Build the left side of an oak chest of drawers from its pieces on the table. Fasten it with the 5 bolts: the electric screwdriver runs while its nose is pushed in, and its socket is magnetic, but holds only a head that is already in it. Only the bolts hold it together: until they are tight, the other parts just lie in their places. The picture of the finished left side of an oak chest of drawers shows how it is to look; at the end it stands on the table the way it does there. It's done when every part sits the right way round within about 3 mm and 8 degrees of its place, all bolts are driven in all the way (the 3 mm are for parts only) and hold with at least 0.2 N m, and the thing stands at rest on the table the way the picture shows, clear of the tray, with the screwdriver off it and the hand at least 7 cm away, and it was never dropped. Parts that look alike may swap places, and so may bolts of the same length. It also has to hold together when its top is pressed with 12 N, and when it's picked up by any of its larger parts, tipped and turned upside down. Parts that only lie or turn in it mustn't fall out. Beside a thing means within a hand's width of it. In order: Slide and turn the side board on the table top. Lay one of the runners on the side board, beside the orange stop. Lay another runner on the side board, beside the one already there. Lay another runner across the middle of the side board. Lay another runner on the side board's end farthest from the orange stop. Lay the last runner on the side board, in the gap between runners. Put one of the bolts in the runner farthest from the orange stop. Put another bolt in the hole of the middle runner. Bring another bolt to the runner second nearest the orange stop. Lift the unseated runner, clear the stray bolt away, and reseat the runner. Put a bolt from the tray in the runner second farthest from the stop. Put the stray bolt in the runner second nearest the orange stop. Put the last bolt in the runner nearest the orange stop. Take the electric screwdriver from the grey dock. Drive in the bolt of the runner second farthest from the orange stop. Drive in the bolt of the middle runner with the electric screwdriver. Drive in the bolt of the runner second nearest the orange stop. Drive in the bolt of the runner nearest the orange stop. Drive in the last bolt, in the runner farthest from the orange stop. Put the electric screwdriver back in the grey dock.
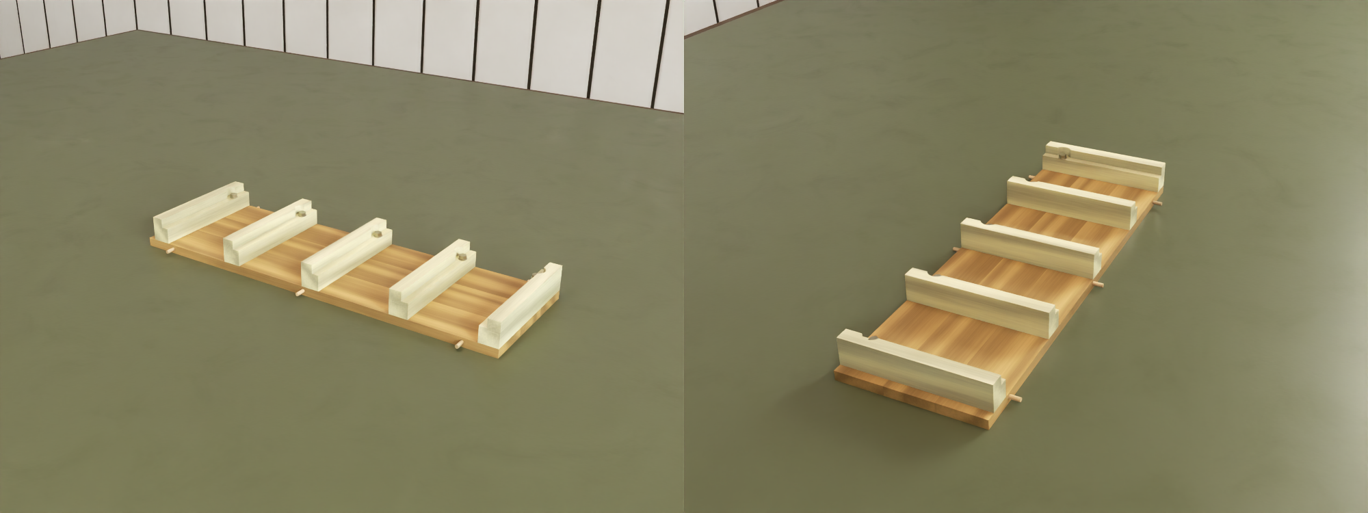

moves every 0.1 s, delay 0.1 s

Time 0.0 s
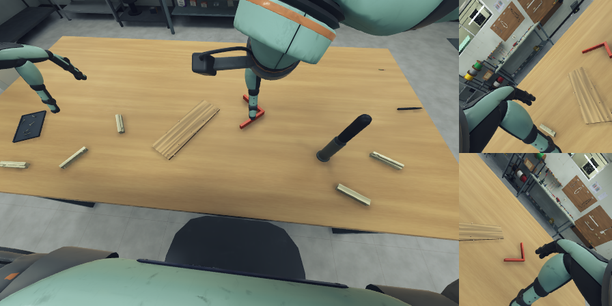C562 R510557312500600500512500599081t513490603i518589604m503589605e582505286 L411559321500600500488500401081t513510603i518411604m503411605e363543246 E506553

R501499499 L501498499
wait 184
E507499
E529495
E558489
E580485
E584484
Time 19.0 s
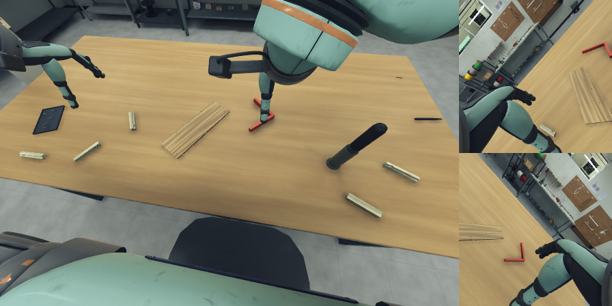C561 R519557310500600500522500598081t513490603i518589604m503589605e588505277 L421559330500600500478500403081t513510603i518411604m503411605e366543259 E512551

E565488
hold
hold
hold
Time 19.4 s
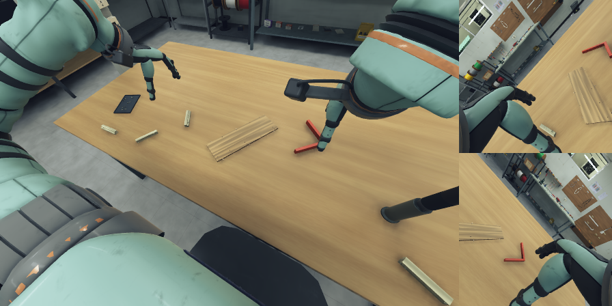C556 R541559299500600500550500587081t513490603i518589604m503589605e597507247 L453561347500600500450500414081t513510603i518411604m503411605e380545296 E529548

hold
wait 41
L500499498
R500500498 L500500498
Re500497501 Le498492498
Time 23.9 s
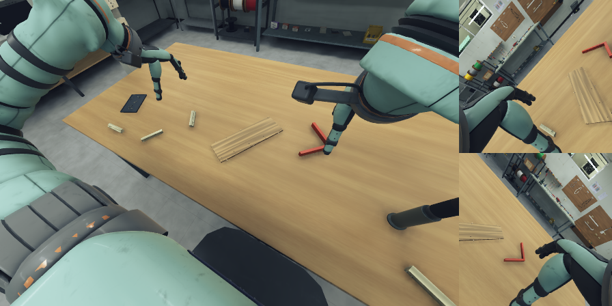C556 R542559298500600500551500586081t513490603i518589604m503589605e597507246 L455561348500600500448500414081t513510603i518411604m503411605e381545298 E530548

R501498499 Le498487496
Re499492500 L500497497e498487496
R500500498 L500498498
hold
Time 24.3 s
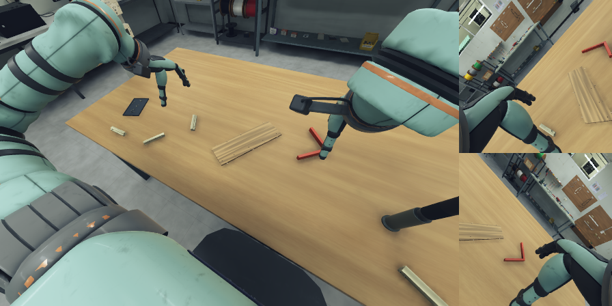C555 R544564301500600500552500586081t513490603i518589604m503589605e599510248 L457567350500600500448500415081t513510603i518411604m503411605e382547300 E530548

hold
hold
hold
hold
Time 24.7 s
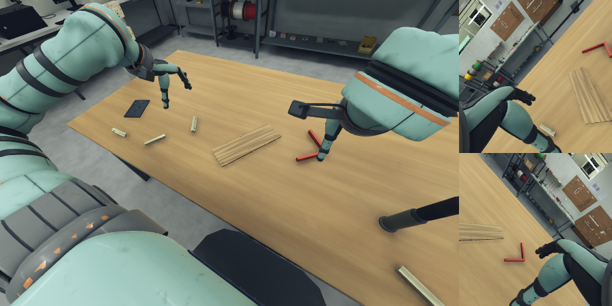C555 R544566301500600500552500586081t513490603i518589604m503589605e599511248 L457568351500600500448500415081t513510603i518411604m503411605e382547300 E530548

hold
hold
R500499498500500501500
R499501496499501503500
